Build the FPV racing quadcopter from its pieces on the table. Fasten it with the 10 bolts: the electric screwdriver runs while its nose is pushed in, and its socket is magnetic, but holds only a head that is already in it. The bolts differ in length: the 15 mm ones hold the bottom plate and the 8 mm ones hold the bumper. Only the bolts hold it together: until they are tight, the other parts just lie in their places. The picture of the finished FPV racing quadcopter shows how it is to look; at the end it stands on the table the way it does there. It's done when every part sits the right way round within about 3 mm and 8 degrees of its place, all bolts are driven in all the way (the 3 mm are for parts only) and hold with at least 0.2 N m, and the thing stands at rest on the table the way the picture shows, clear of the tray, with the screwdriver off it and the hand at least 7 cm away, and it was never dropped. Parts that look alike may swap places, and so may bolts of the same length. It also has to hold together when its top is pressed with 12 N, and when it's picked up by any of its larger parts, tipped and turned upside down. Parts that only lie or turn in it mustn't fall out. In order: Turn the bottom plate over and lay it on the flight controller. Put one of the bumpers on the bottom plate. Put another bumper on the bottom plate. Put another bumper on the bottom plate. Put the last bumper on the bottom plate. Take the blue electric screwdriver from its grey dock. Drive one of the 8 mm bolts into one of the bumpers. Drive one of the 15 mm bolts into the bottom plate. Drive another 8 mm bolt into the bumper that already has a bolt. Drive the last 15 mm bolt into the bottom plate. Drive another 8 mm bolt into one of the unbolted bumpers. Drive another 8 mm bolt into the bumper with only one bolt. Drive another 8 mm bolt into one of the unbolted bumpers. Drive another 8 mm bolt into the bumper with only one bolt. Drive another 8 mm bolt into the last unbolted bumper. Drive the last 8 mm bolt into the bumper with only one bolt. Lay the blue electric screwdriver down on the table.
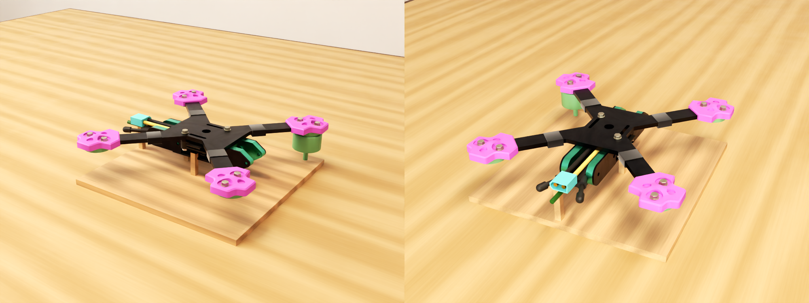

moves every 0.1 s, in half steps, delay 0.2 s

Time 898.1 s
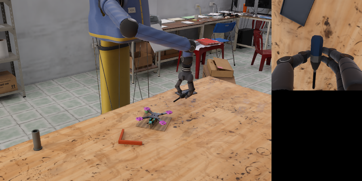C522 R588702734499600501585501447028t500472676i515523678m485522678e490578709

R512422506500424500500
R513422509501422502500e518436500
R514424511499422503500
R513424509498424501500
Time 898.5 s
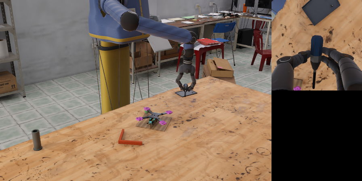C522 R590686735500600501600500504028t500472676i515523678m485522678e492565708

R513422509500424500500e512440503
R513424509500422500500
R516424510500422500500
R514430511501424502500e516444510
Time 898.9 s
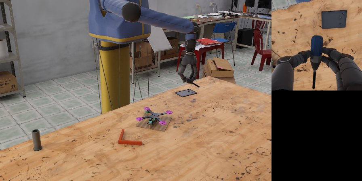C522 R592672736500600501586500552028t500472676i515523678m485522678e494551708

R521426512501424502500
R528430513498422501500
R540432514498422501500e536444520
R546442518500424500500
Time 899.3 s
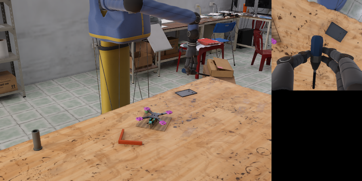C522 R597656738500600501537499593028t500472676i515523678m485522678e498539710

R554452525500424500500e557428539
R559466531500422500500e565428548
R565476533500422500500
R565492533500424500500
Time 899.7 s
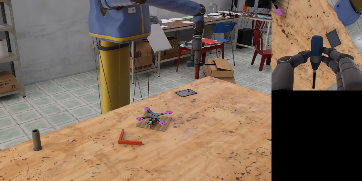C522 R608647743499600501481499598028t500472676i515523678m485522678e509525718

R566510530499424498500e568490545
R566520526499422498500e566508541
R559530525499422498500
R551540527499424498500t500523492
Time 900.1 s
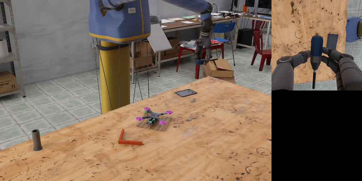C522 R621648748499600502437498578028t500472676i515523678m485522678e524522728

R543548524494424501500
R536554518486426502500
R528556516477428502500m500481493
R519556515470430501500t500523491e563498563
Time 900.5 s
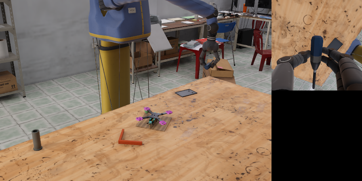C522 R632660752497600497403498525028t500472677i515522678m485522678e537525738

R512554516463432498500
R512556516463432491500e528532522
R508558516464432486500e498574477
R504562513465432483500e477594453
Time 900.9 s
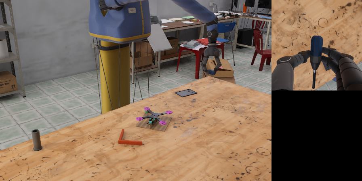C522 R636673754506596474403499475028t500472677i515522678m485522678e547525748

R503556510469438482500e470580452
R502550513475444481500e460574448
R498536510482456482500e457556452
R497528508489468486500e457550456
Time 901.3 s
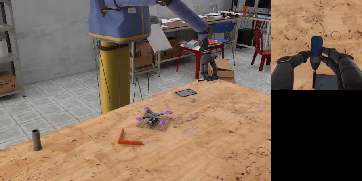C522 R639685755531587462424499435028t500472677i515522678m485522678e542541739

R498520505492478488500e462546463
R497522504496486491500e468546471
R492526506497492495500
R488520508
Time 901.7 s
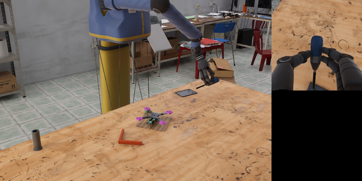C522 R639691757544582463438499422028t500472677i515522678m485522678e536550732

R493508508
hold
hold
hold
